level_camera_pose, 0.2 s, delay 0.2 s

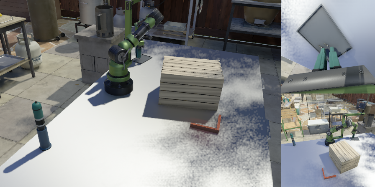R 4 709 1725, 0 100 1, 44 1 -90, 13. Camera 745, 2 51 86, 100 -3 0
R501677681500600501544501410013

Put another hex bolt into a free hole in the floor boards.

R502678681500600501560501420013
